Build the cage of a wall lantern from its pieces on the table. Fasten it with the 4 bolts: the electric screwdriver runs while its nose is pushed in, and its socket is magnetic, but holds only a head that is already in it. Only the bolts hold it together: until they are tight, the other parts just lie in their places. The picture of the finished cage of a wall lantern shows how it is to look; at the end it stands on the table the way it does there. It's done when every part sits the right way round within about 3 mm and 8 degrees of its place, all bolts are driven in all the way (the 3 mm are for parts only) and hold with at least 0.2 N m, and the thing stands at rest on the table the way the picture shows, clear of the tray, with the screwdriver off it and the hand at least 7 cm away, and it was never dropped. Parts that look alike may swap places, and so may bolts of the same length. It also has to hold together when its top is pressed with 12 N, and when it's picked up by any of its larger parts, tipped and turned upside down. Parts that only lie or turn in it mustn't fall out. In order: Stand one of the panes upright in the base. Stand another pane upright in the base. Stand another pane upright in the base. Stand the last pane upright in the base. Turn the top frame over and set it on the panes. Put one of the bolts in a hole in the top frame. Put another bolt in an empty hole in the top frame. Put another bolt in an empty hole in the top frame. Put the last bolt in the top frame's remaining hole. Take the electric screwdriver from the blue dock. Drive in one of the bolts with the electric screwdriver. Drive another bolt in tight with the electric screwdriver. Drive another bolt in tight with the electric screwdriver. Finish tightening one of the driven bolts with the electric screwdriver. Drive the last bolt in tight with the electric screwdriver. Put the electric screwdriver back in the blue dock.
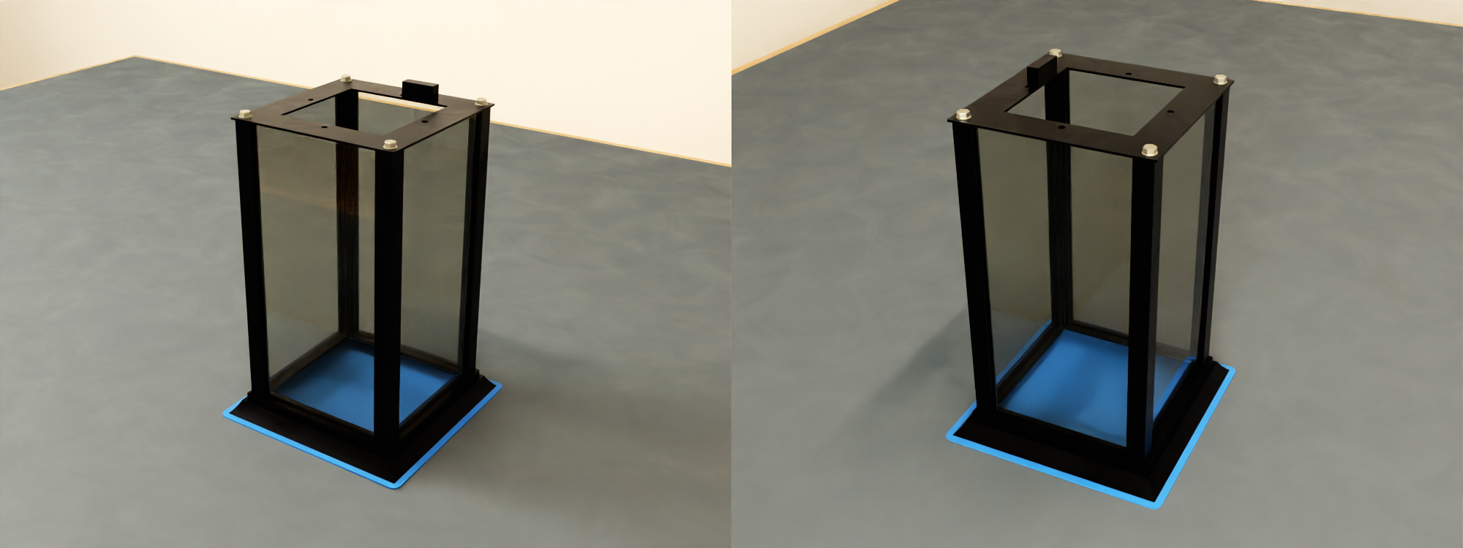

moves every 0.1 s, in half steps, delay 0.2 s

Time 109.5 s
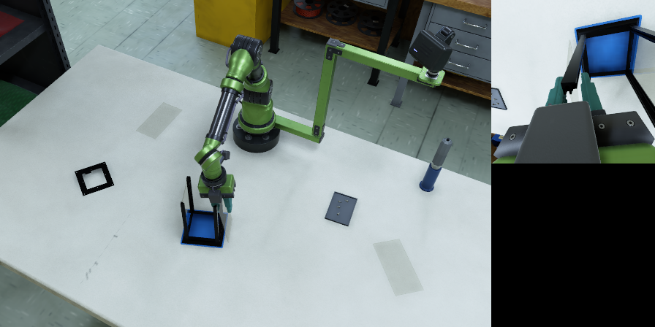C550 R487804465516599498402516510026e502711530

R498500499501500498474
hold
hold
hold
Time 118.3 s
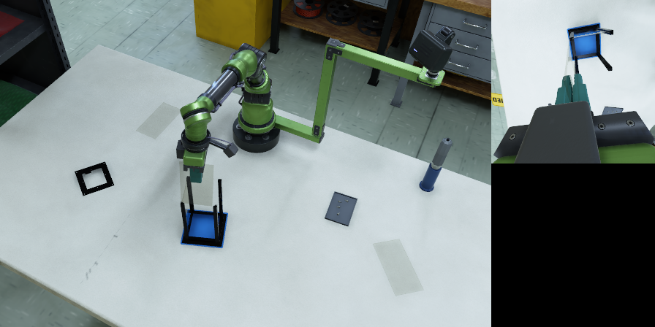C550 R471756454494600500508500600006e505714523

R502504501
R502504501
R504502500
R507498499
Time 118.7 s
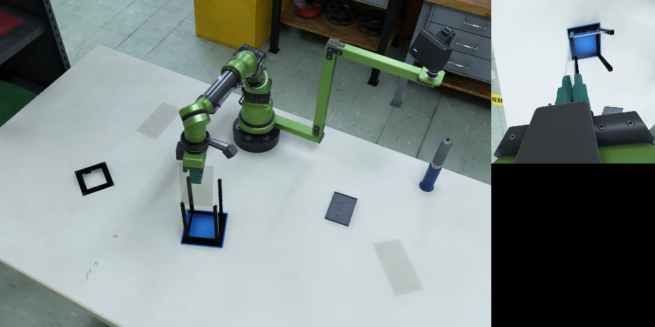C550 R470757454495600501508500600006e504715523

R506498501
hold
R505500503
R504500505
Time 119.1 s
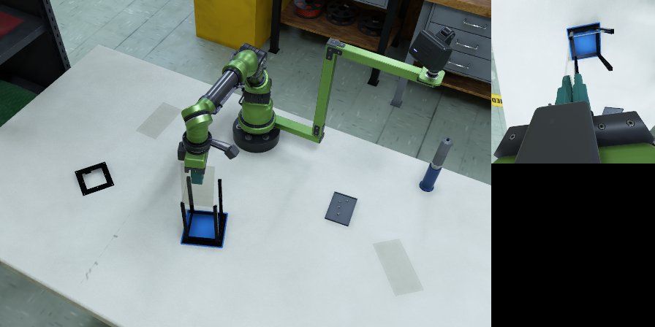C550 R471757454494600501508500600006e505714524

R504502505
R502500505
R504500505
R506502501
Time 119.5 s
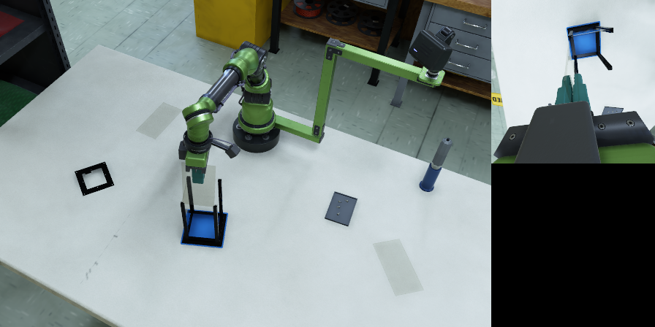C550 R472757454495600500508501600006e505713525

R506504496
R506508496
R506512496
R506512496
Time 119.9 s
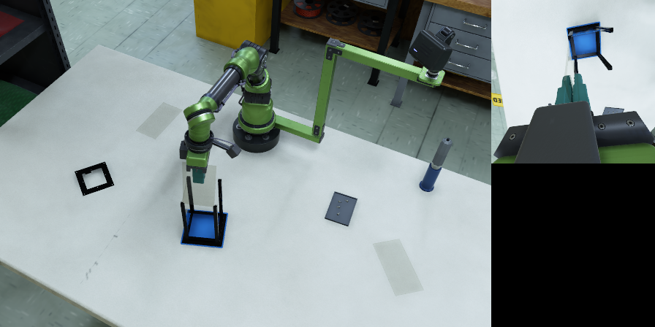C550 R472757454494600500508501600006e506713525

R505510498500502496500
R505510498500504496500
R504510500
R504510502501504494500
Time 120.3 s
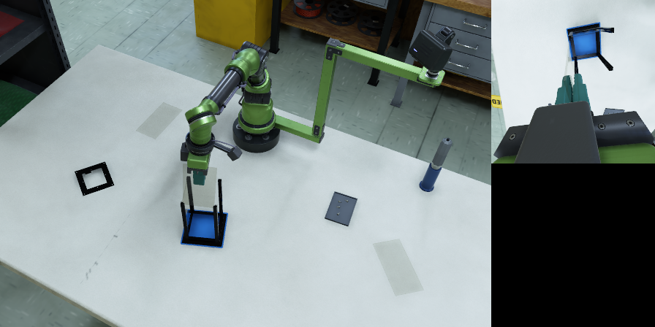C550 R472758454493600501509500600006e506714525

R504510502501506494500
hold
R504508500500498496500
R504506500500494496500
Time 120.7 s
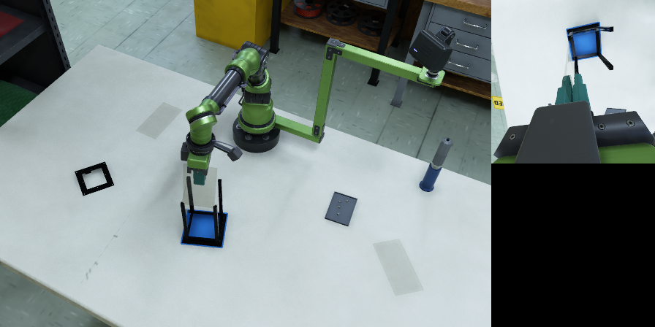C550 R472758454492600501511500599006e506713525

R500506500501496494500
R497508501500500491500
R496510500500500491500
R495510502501500494500
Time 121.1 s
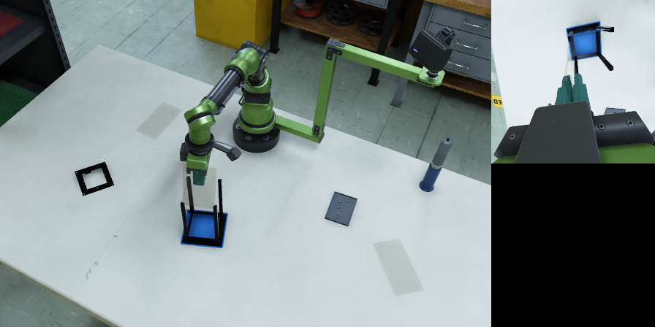C550 R472759454494600500510500600006e506714525

R495512502501500494500
R497510501501500494500
R497504501
R500502500
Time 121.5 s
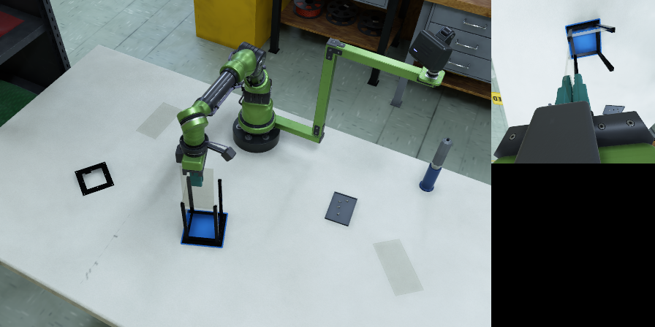C550 R471760454498600500510500599006e504714524

hold
hold
hold
hold
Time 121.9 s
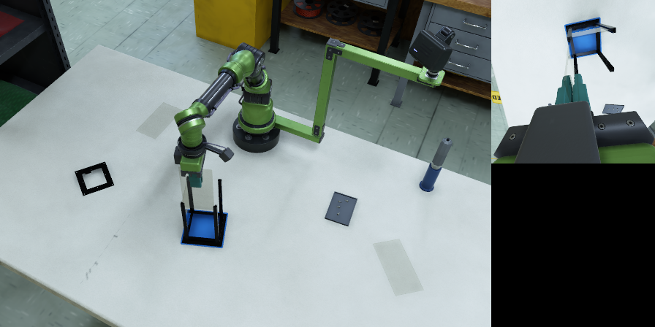C550 R470761454500600500510500599006e503714524

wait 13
R500500500501500498500
hold
hold
hold
hold
hold
R502502501
R502512501
R500524500
R500532500
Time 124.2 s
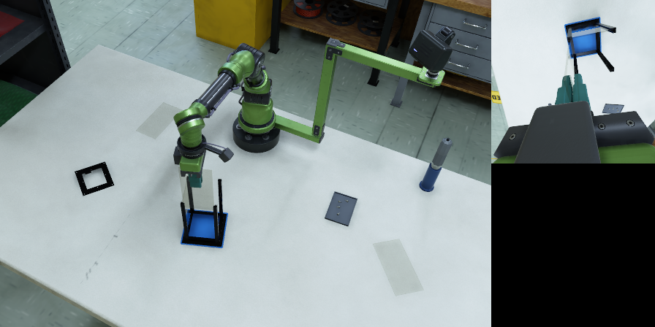C550 R470761454501600500510500599006e503715524

R501540503
R501544503
R502544501
R500546500
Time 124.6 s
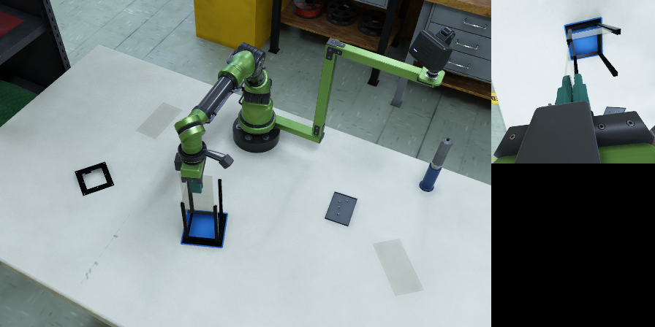C550 R470769454501600500510500599006e504714524

R498546499
R498546499
R498546499
R498546499
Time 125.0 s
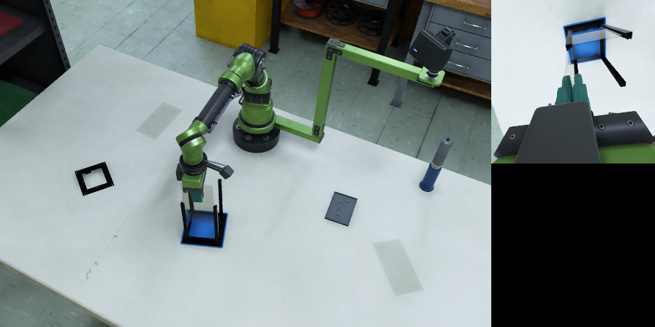C550 R470779454501600500510500599006e504715524

R498544499e506508488
R500546500
R503544499
R503536499
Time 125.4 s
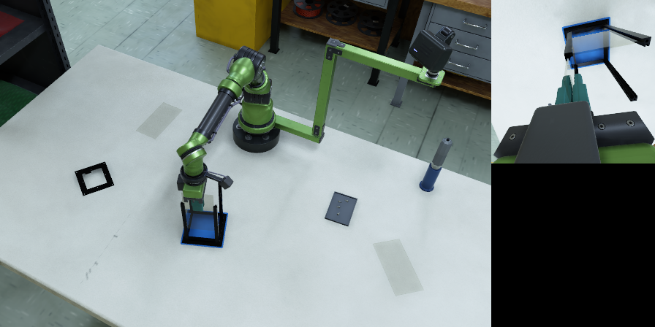C550 R470788454501600500510499599006e504716522

R502528501
R500524500
R500518500
R499510502
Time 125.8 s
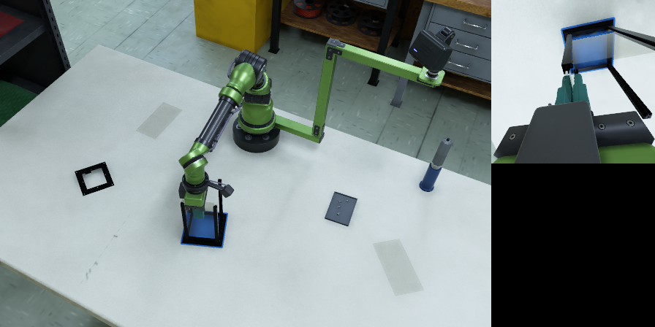C550 R470797454501600500510500599006e505717520

R499506502
R499506502
R500506500
hold
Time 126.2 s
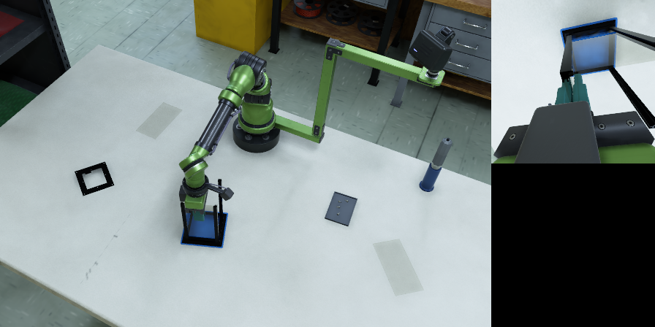C550 R470800454501600500510500599006e505718519

hold
hold
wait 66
R502502501500500500516
hold
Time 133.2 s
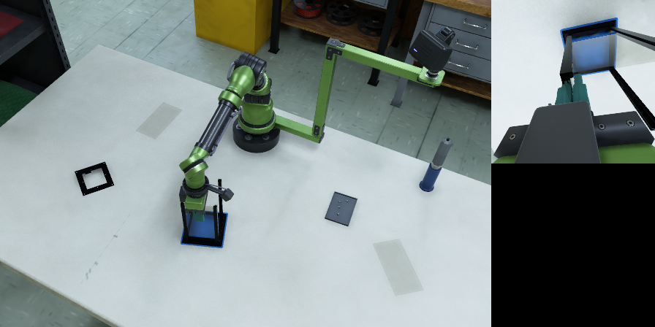C550 R470801454501600500510500599006e505718519

hold
R500502500
hold
hold
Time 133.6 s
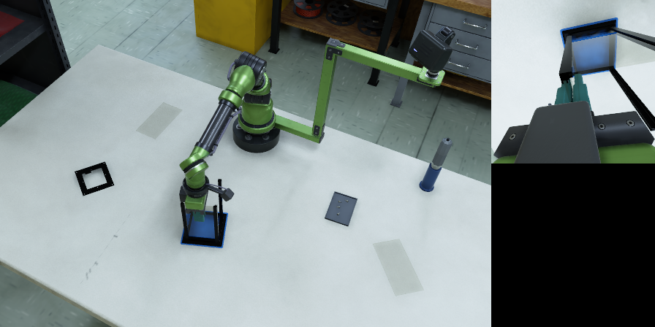C550 R470801454501600500510500599014e505718519

R500496500
R500476500
R498450499
R497424501
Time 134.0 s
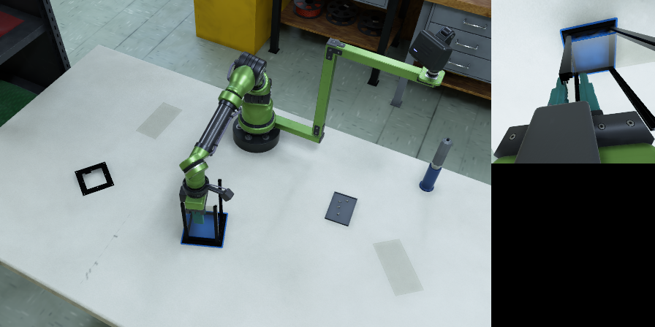C550 R470800454501600501510499599022e505718519

R494408504
R471424517502494501500
R446448535504486502500
R431470548504482505500
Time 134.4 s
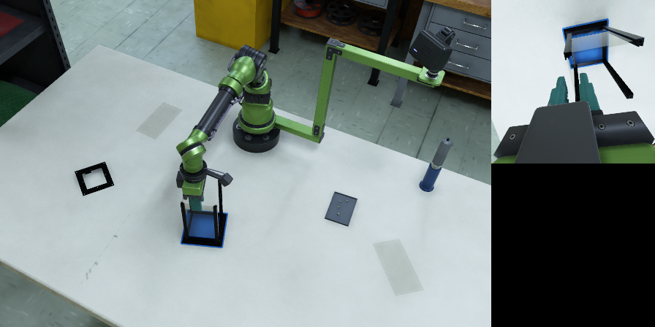C550 R469783455501600500509500600022e505715523

R422484555506480505540
R421492565509480505540
R422494572508480502540
R428496575508478502540
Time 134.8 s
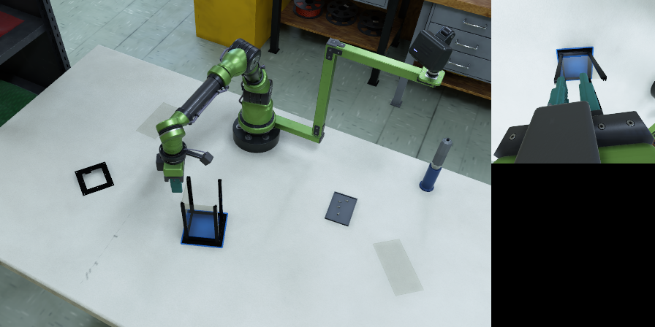C550 R453777466497600504495496600022e500713527

R433500578511478501540
R435504579509480500538
R436506580510480498500
R441510584510478498500
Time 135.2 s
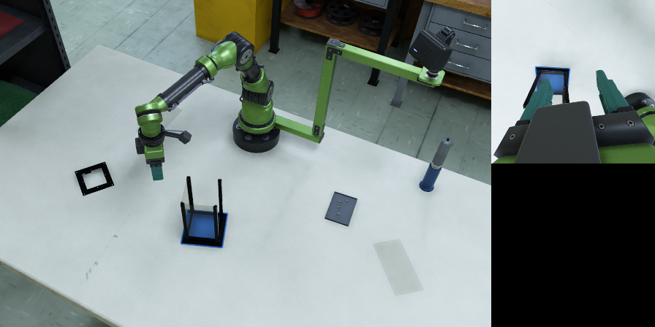C550 R438777483496599510479489597078e496711531

R447514590511478497500
R452514592511480497500
R460516594512480495500
R467520595511478492500
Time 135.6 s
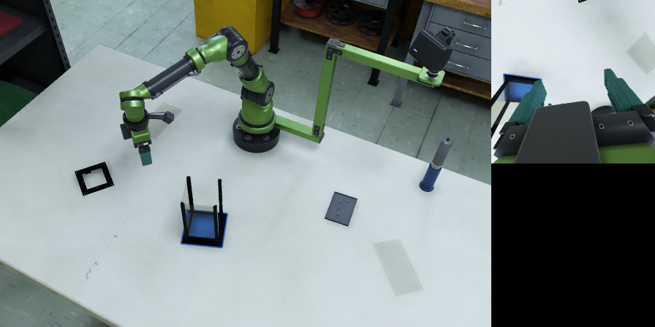C550 R426779500496599516465484592094e491710536

R470522597509478491500
R477526598509480491500
R485532596510480489500
R491538592510480489500
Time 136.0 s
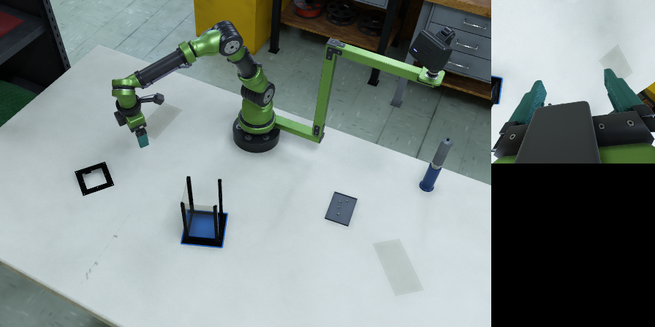C550 R418784524498597523448480583094e488709541

R493542588508480488500
R495544588507482486500
R500546588507482486500
R503546589506482485500
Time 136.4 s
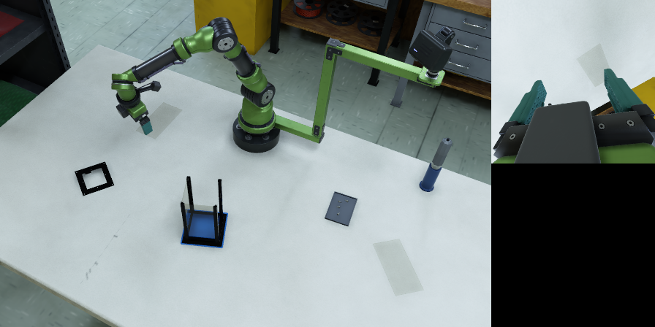C550 R416793544503596529434480572094e485709545

R503548589505482482500
R510554586505482482500
R518558583502482483500
R524562580502482483500
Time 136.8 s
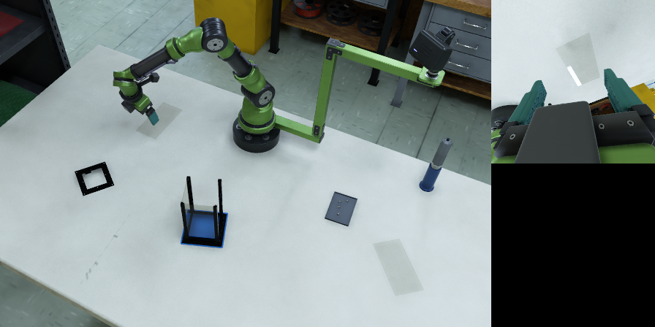C550 R417803564511593534422487562094e479711547

R527564575502484483500
R523562557500488487500
R516558540500492491500
R510550521500496496500
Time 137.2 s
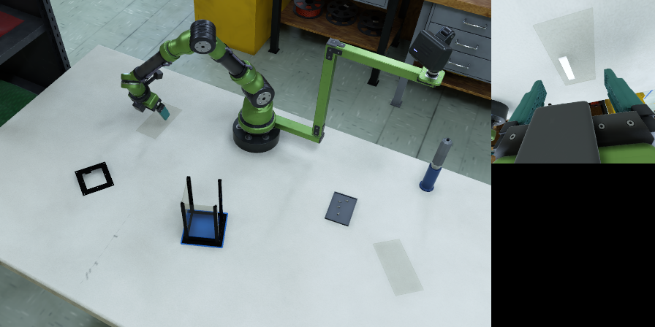C550 R422817581519591537414497551094e471715550

R503540508
R500522500500500500500
R500508500
hold
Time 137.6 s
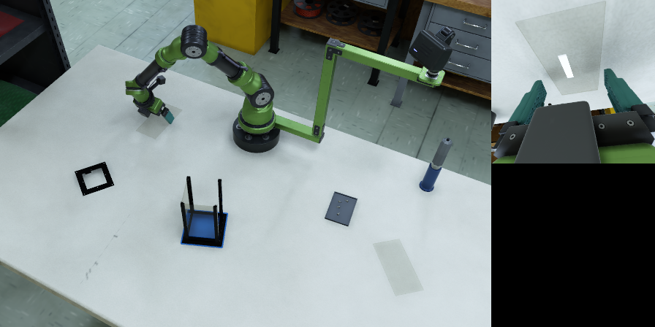C550 R424828585521591537413500549094e465720550

hold
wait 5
R497508501
R496514503
R497514501
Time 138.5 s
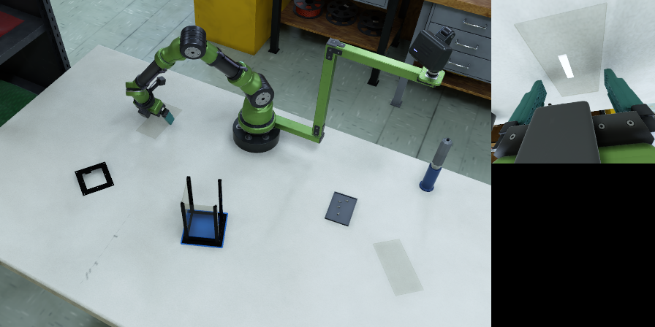C550 R424828585521591537413500549094e464720550

R498510499
R499506497
R499504497
R500504500
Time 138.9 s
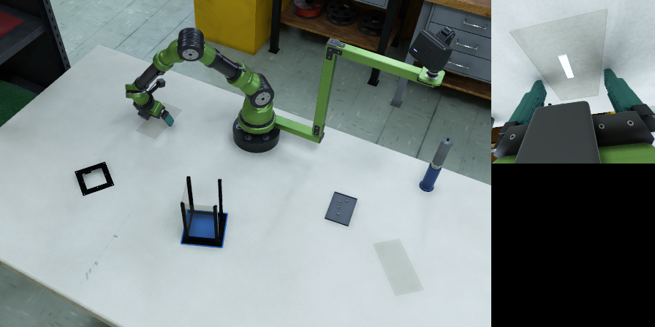C550 R424831586521591537413500549094e462722550

R500502500
R500502500500498500460
R500502500500498500460
R500502500500500500460
hold
R500502500500500500460
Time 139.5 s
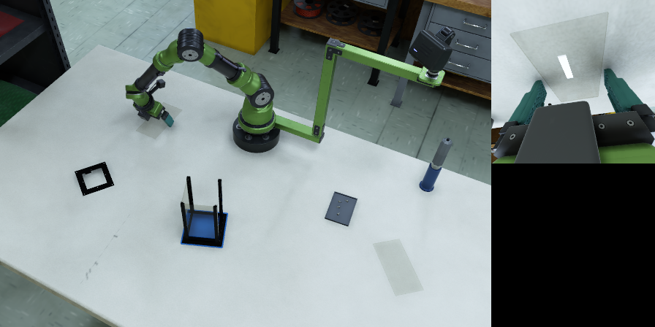C550 R423831585521591537412500548094e462722550

R500502500500500500490
R500502500500500500490
R500502500500500500490
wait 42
R502494501
R502474501
R511458492504504502500
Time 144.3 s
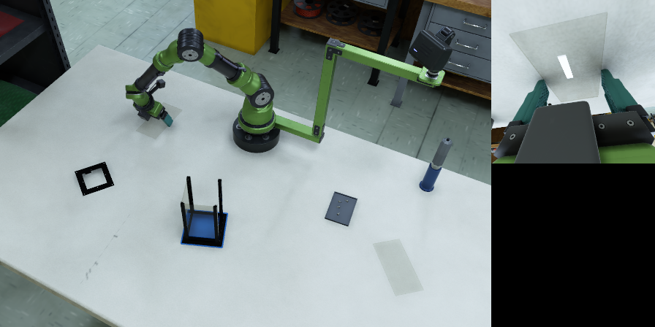C550 R423831585521591537412500548085e462722550

R532454469509512505500
R550460447512520508500
R556468434511522510500
R558474431512520511500
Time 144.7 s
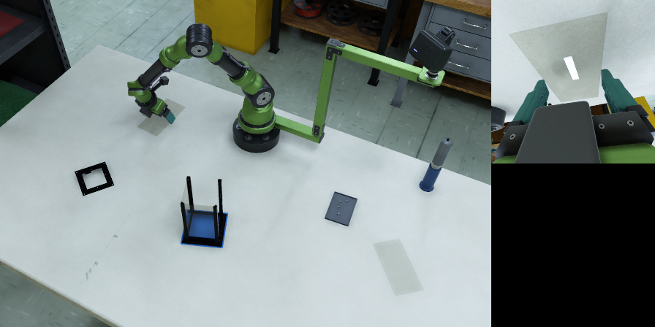C550 R428822581520590539416495553085e469717549

R555476432511518513500
R554472435511516514500
R554468434510514516500
R555466432509514518500
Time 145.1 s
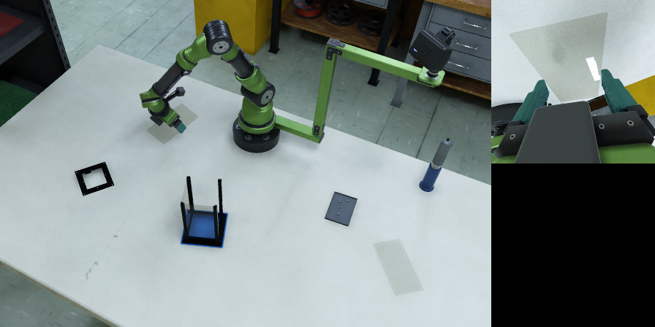C550 R441816565517588545425482564085e482711544

R557464428508514520500
R557464428506512519500
R557468433505510521500
R557472437505510525500
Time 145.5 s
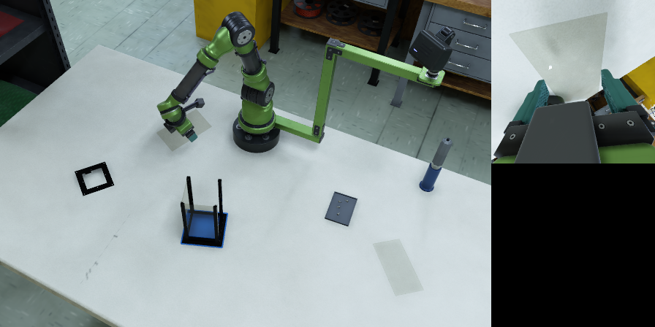C550 R453809550509587549436467569085e496706546

R554472438503508529500
R552470439501508530500
R550470442498508530500
R549472444495508531500
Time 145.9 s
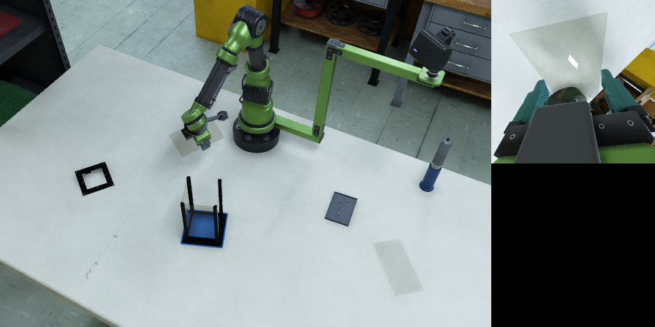C550 R465802536494585552449453572085e505703551

R549472444493508530500
R550472447492508529500
R551476450490508529500
R551478450485508528500
